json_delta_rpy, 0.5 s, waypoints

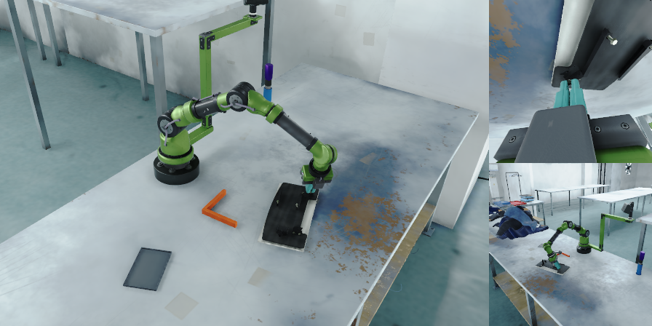R 480 153 56, -29 31 -91, -73 -68 0, 6. Camera 996 -1009 1005, -47 68 -56, 81 58 3

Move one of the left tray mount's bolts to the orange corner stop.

{"arm": {"position": {"x": 3.7, "y": 6.3, "z": 0.6}}}
